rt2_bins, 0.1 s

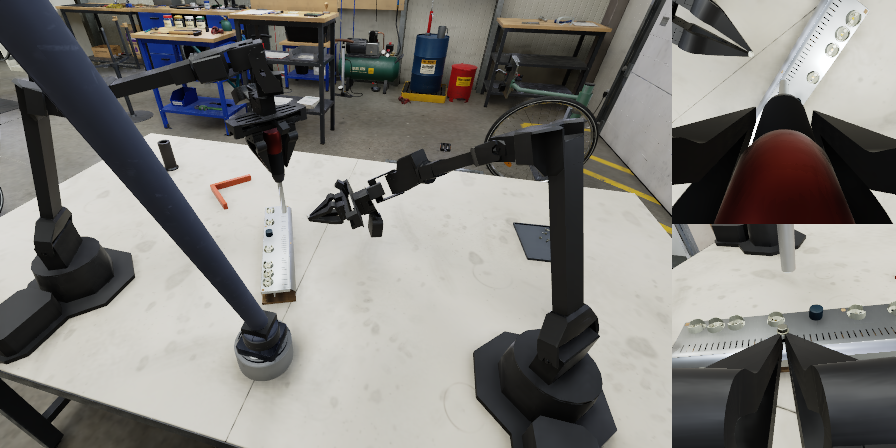R 284 -4 112, -34 84 -41, 93 36 -3, 2. L 265 64 250, 0 -7 -100, -77 63 -4, 35. Camera -310 -211 571, 77 20 -60, 26 -97 1

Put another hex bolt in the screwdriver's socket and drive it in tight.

0 125 138 127 131 128 130 255 128 128 128 128 128 128 164
